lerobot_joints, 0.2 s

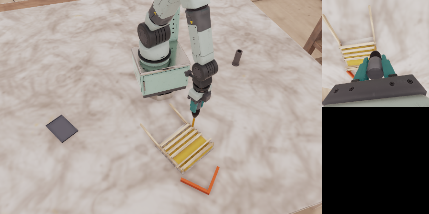R joints -18 24 0 134 -2 23 -7, 324 68 190, -1 -2 -100, -44 90 -1, 36. Camera 901 -280 1010, -59 19 -78, 30 95 0
{"j1.pos": -17.6, "j2.pos": 24.0, "j3.pos": -0.3, "j4.pos": 133.6, "j5.pos": -1.9, "j6.pos": 23.0, "j7.pos": -6.9, "grip.pos": 38}

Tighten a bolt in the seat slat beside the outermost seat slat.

{"j1.pos": -15.4, "j2.pos": 23.4, "j3.pos": 1.0, "j4.pos": 133.4, "j5.pos": -0.8, "j6.pos": 23.7, "j7.pos": -8.9, "grip.pos": 0}
